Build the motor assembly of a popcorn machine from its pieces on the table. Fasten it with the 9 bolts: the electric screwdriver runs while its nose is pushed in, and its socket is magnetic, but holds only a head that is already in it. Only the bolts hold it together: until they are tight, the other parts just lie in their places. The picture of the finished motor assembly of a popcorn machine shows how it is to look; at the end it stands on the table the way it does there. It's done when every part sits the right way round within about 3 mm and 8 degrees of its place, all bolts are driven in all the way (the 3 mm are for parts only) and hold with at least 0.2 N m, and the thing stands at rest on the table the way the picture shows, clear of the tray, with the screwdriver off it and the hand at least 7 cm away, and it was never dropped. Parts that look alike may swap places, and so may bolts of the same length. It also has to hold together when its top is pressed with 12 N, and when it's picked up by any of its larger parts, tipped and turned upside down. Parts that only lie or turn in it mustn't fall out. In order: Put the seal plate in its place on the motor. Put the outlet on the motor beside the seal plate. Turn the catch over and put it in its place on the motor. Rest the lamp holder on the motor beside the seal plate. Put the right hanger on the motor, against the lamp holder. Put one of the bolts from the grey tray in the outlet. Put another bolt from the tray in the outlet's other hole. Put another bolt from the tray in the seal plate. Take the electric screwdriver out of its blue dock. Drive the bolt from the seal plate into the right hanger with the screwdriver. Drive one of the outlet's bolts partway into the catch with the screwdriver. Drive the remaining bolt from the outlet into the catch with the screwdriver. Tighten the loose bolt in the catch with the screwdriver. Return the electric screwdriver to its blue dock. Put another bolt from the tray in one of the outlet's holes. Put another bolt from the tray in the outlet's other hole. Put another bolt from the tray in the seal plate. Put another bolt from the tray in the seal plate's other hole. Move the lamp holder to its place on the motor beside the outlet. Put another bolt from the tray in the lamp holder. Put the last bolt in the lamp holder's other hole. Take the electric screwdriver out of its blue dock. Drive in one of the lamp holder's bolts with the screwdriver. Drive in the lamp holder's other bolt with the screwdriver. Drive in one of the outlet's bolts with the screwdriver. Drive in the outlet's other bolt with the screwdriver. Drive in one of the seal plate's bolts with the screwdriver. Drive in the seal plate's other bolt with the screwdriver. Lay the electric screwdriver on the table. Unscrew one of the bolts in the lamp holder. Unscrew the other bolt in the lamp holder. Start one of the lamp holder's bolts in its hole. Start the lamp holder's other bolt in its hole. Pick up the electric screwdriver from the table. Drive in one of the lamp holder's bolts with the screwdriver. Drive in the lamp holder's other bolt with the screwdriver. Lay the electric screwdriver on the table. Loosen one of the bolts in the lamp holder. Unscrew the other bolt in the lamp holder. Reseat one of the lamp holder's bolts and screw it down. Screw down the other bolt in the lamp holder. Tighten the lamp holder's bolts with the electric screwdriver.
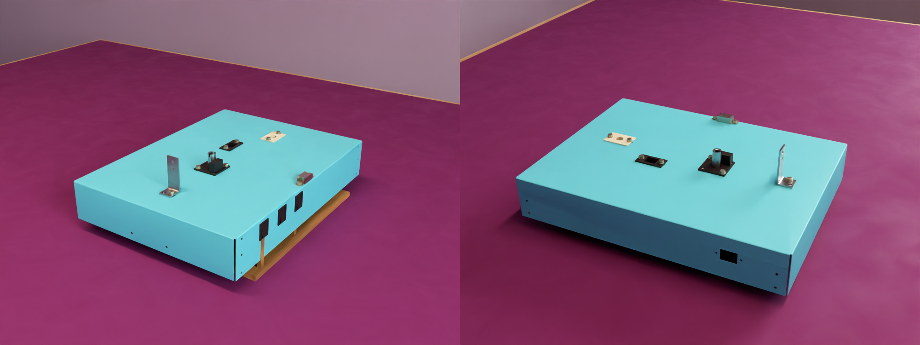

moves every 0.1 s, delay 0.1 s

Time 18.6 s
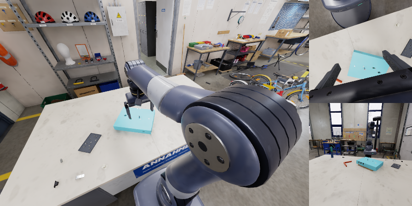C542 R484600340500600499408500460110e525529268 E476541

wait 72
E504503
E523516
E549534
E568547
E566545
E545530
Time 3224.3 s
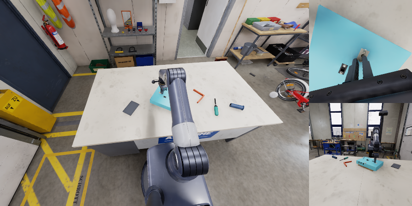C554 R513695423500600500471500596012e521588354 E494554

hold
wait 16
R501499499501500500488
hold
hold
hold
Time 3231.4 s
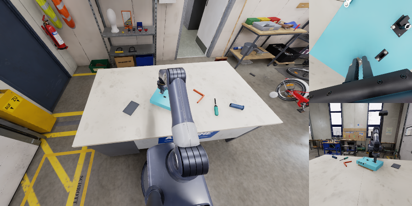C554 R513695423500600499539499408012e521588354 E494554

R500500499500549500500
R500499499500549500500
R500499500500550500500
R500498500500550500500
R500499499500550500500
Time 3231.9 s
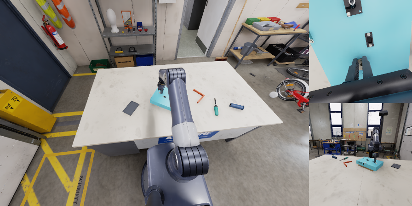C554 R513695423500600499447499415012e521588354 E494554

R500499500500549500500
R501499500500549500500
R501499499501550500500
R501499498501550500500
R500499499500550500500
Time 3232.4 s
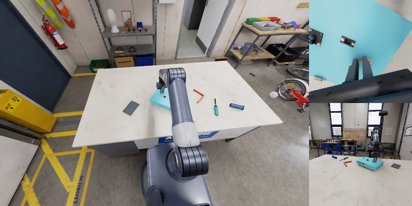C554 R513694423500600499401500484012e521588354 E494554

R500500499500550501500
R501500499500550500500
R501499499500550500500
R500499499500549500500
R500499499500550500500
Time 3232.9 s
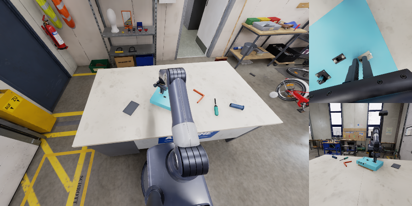C554 R513695423500600500436500577012e521588354 E494554

R500500500501543500500
R500500500501522500500
R501499499500506500500
hold
hold
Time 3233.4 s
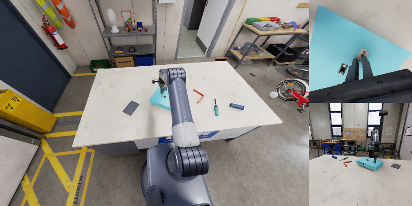C554 R513695423500600500471500596012e521588354 E494554

hold
hold
hold
hold
hold
hold
hold
hold
hold
hold
hold
hold
hold
hold
hold
hold
hold
R500499499
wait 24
R500499499500500500488
hold
hold
hold
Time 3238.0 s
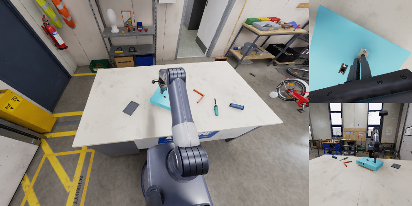C554 R513695423500600500471500596006e521588354 E494554

hold
hold
hold
hold
hold
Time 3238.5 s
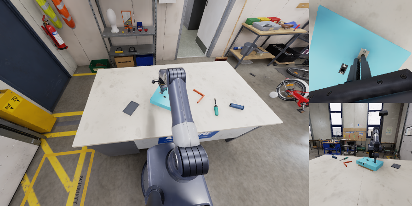C554 R513695423500600500471500596006e521588354 E494554

hold
hold
hold
R500499499500495500500
R501499499500477501500
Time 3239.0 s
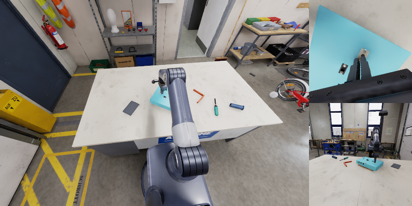C554 R513695423500600500470500595006e521588354 E494554

R501499500500459501500
R500499500500452500500
R500499499501451500500
R500499499501450500500
R500499499500450500500
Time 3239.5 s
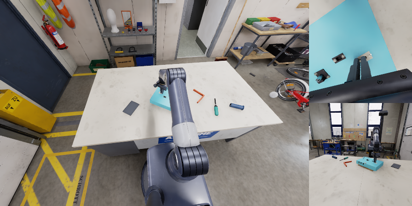C554 R513695423499600500411499545006e521588354 E494554

R500499499500450500500
R500499499500450500500
R500499499500451500500
R501499498500451500500
R501499498500450500500
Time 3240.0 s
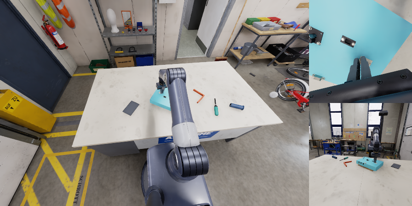C554 R513695423499600499407499462006e521588354 E494554

R501499499500449500500
R501499499500450500500
R501499499500451500500
R501499499500450499500
R501499499500451499500
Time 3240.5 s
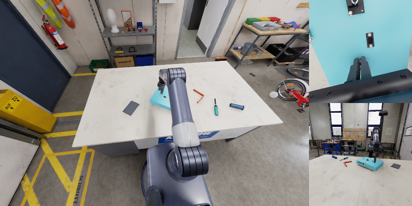C554 R513695423499600499487499401006e521588354 E494554

R501499499500450500500
R501499499500451500500
R501499499500450500500
R501499499500449500500
R501499499500450500500
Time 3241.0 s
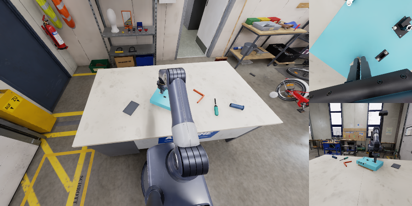C554 R513695423500600499566499425006e521588354 E494554

R501499499500456500500
R501499499500473500500
hold
hold
hold
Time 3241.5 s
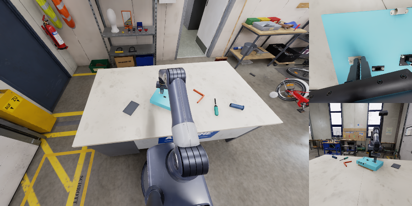C554 R513695423500600499598499478006e521588354 E494554

hold
hold
hold
hold
hold
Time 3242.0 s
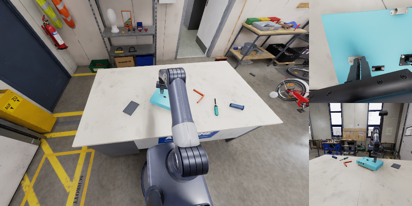C554 R513695423500600499597499477006e521588354 E494554

hold
hold
hold
hold
hold
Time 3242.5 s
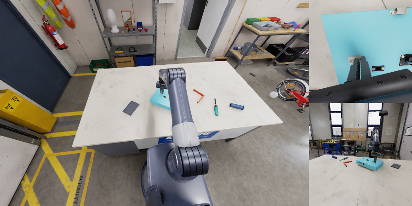C554 R513695423500600499597499477006e521588354 E494554

hold
hold
hold
hold
hold
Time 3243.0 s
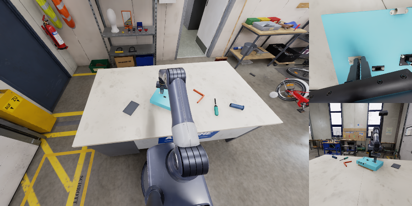C554 R513695423500600499597499477006e521588354 E494554

hold
hold
hold
hold
hold
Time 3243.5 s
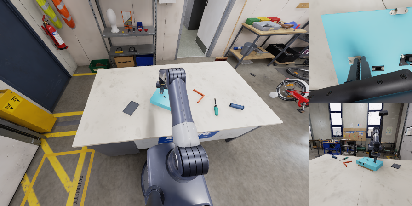C554 R513695423500600499597499477006e521588354 E494554

hold
hold
hold
hold
hold
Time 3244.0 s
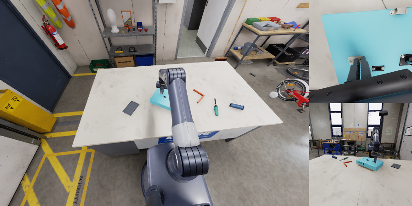C554 R513695423500600499597499477006e521588354 E494554

hold
hold
hold
hold
hold
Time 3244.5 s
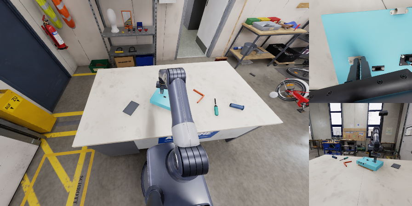C554 R513695423500600499597499477006e521588354 E494554

hold
hold
hold
hold
hold
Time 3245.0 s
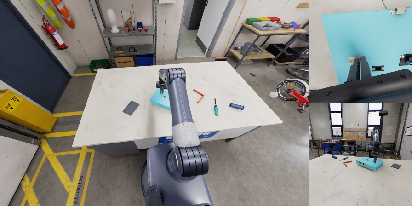C554 R513695423500600499597499477006e521588354 E494554

hold
R500499499500500500515
R500499499500500500507
hold
hold
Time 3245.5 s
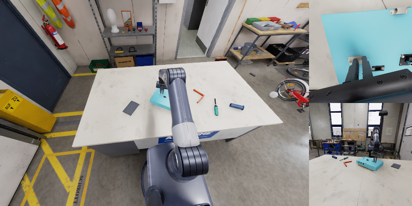C554 R513695423500600499597499477013e521588354 E494554

hold
R501499499
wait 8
R500501500
R500502500
R500502499
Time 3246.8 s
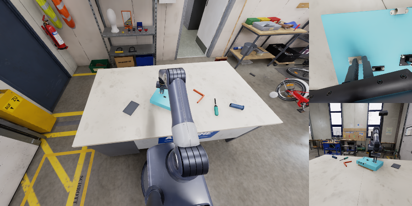C554 R513695423500600499597499477013e521588354 E494554

R500501499
hold
R500502499
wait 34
R501505500501500501500
R501507500501500502500
R501510500501500502500
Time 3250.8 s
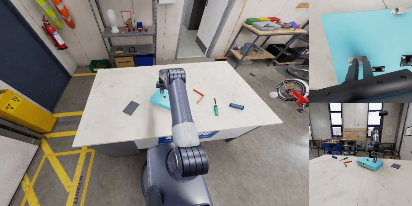C554 R513695424499600500597501477013e521589354 E494554

R501512500501500502500
R501513500499500502500
hold
R501513500502500498500
R501513500504500497500
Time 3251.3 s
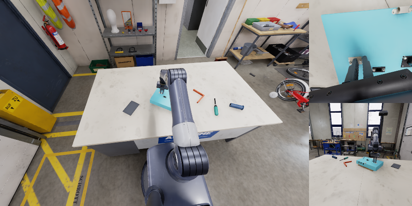C554 R513695424496600500597504477013e522589355 E494554

R501513500501500498500
R501514499498500500500
hold
hold
hold
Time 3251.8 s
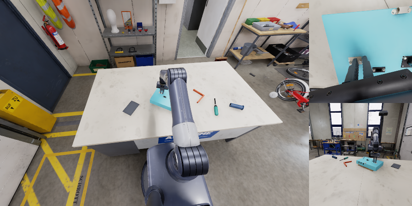C554 R513695424496600501597504478013e522588355 E494554

hold
hold
hold
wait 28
R501514499499500498500
R501514499498500496500
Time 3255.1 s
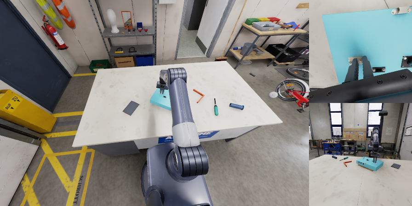C554 R513695424496600501597504478013e522588355 E494554

R501514499498500495500
R501514499498500495500
R501514499497500496500
R501514499496500499500
R502514499498500499500
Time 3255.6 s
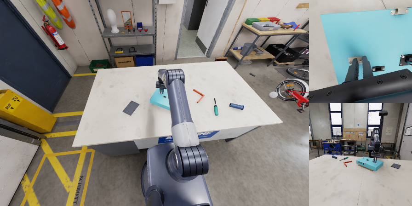C554 R513695424502600497597497478013e520590355 E494554

R502514499503500497500
R502514498504500497500
R501514498500500499500
R501514498497500500500
hold
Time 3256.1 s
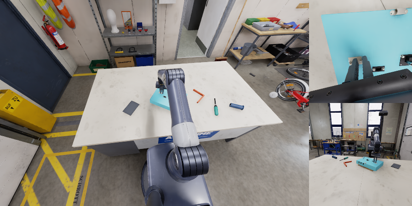C554 R513695424503600498597497478013e520590355 E494554

hold
hold
hold
hold
hold
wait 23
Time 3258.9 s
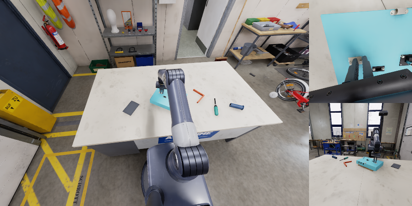C554 R513695424503600498597497478013e520590355 E494554

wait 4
R501514498500500500500
R501514498501500502500
R501514498501500503500
R502514498501500503500
R501514498499500503500
